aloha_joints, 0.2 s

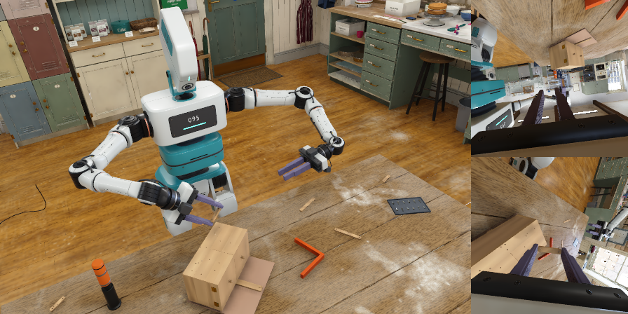R joints 89 47 -85 83 -51 67 25, 530 -100 1012, 0 74 -67, -8 67 74, 60. L joints 79 70 -100 81 -7 77 72, 450 237 996, -1 -98 -17, 100 -1 0, 28. Torso joints 346. Base. Camera 1438 -400 1854, -77 34 -55, 45 89 -8
[1.387, 1.226, -1.740, 1.414, -0.114, 1.337, 1.248, 0.22, 1.549, 0.816, -1.488, 1.457, -0.894, 1.162, 0.429, 0.47, 0.346, 0.000, 0.000, 0.000]

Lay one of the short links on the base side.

[1.387, 1.226, -1.740, 1.414, -0.114, 1.337, 1.249, 0.22, 1.559, 0.787, -1.474, 1.419, -0.959, 1.217, 0.230, 0.39, 0.346, 0.000, 0.000, 0.000]
